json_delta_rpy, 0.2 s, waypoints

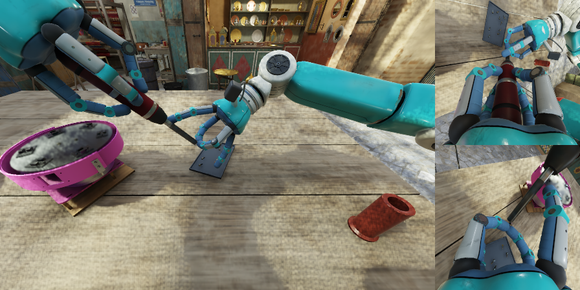R 398 -72 123, -10 83 -54, 98 1 -17, 0, tips 0 -5 110, 75 0 122, 0 6 111, -75 0 122. L 385 16 242, 1 -59 -81, 42 -73 54, 23, tips 0 19 122, 20 0 123, 0 -17 122, -16 0 123. Base. Head -20 38. Camera 158 -30 314, 74 -27 -62, -34 -94 0

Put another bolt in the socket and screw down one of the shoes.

{"right": {"position": {"x": 0.0, "y": 0.0, "z": 0.1}, "thumb": {"thumb_x": 0.0, "thumb_y": 6.8, "thumb_z": -5.2}, "index": {"index_x": -0.1, "index_y": 0.0, "index_z": 0.0}, "middle": {"middle_x": 0.0, "middle_y": -11.0, "middle_z": -9.9}, "ring": {"ring_x": -0.6, "ring_y": 0.0, "ring_z": 0.1}}, "left": {"position": {"x": 0.1, "y": 0.4, "z": 0.1}, "rotation": {"roll": 1.1, "pitch": -5.0, "yaw": -6.1}, "grip": 0.06, "thumb": {"thumb_x": 2.0, "thumb_y": -25.0, "thumb_z": -16.0}, "index": {"index_x": -36.0, "index_y": 9.0, "index_z": -27.0}, "middle": {"middle_x": 11.0, "middle_y": 23.1, "middle_z": -14.1}, "ring": {"ring_x": 27.0, "ring_y": 10.0, "ring_z": -18.0}}, "base": {"forward": -0.1, "left": 0.0, "turn_left": 0.0}, "head": {"pan": 0.1, "tilt": 0.0}}
